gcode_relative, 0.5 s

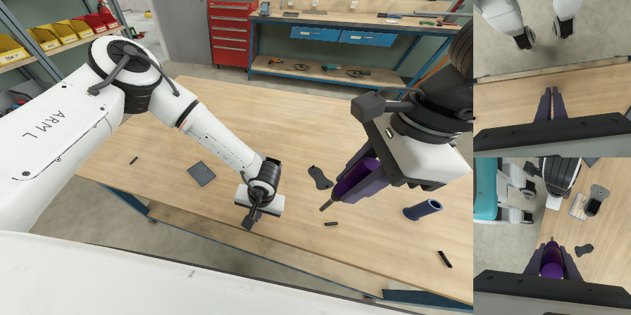R 340 -189 282, 0 0 -100, 100 0 0, 37. L 333 -16 26, 0 0 -100, 12 99 0, 6. Base. Head 10 51. Camera 145 13 582, 61 11 -78, 17 -98 0

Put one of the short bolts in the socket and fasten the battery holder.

T1 G91 G1 X0.0 Y0.0 Z0.0 A0.0 B0.0 C0.0 S0.0
T2 G91 G1 X30.4 Y54.6 Z43.9 A-3.2 B1.8 C5.2 S3.9
